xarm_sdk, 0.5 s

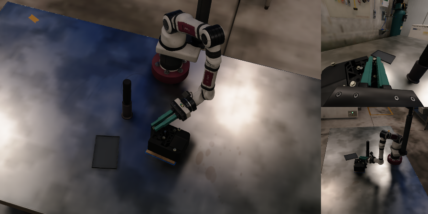R 394 46 111, 76 -62 -21, -64 -77 -6, 11. Camera 1371 277 1568, -59 -13 -80, -29 96 5
arm.set_servo_cartesian([393.6, 45.9, 111.3, -165.4, -77.4, -54.1])
arm.set_gripper_position(114)

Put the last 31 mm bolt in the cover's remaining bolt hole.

arm.set_servo_cartesian([393.5, 45.8, 109.0, -165.3, -77.3, -54.1])
arm.set_gripper_position(0)
